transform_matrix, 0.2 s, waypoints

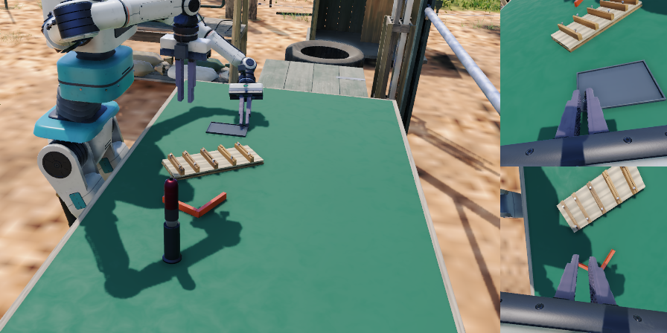R 400 -259 1047, 0 1 -100, 99 -11 0, 18. L 515 207 783, 9 -81 -58, -99 -3 -10, 11. Base. Camera 729 -1654 1598, -9 88 -47, 99 13 6
right matrix: 0.110 0.994 0.002 0.400 0.994 -0.110 0.006 -0.259 0.007 0.001 -1.000 1.047; gripper: 0.018
left matrix: -0.062 -0.994 0.088 0.515 -0.588 -0.035 -0.808 0.207 0.806 -0.102 -0.583 0.783; gripper: 0.011
base: 0.000 0.000 0.000

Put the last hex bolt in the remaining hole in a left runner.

right matrix: 0.109 0.994 0.006 0.400 0.994 -0.109 -0.002 -0.259 -0.002 0.006 -1.000 1.047
left matrix: -0.069 -0.993 0.092 0.510 -0.594 -0.033 -0.804 0.207 0.801 -0.110 -0.588 0.783
base: 0.000 0.000 -0.001
